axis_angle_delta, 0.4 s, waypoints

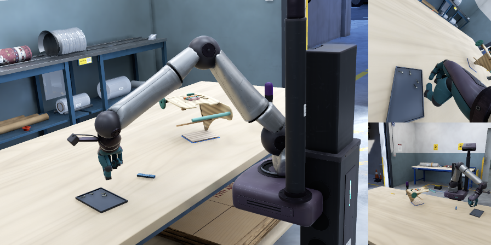R 481 343 56, -1 0 -100, 79 -62 0, 2, tips 17 34 106, 18 59 108, 6 43 74, -9 40 66, -21 39 60. Base. Camera -556 1250 622, 60 -75 -28, -79 -60 -6

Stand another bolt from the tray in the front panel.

position: 0.7 1.1 -2.6; rotation: 0.00 -0.01 -1.00 26.6; gripper: 0.2; index: 0.0 0.0 0.0; middle: 0.0 0.0 0.0; ring: 0.0 0.0 0.0; little: 0.0 0.0 0.0
base: 0.0 0.0 0.0
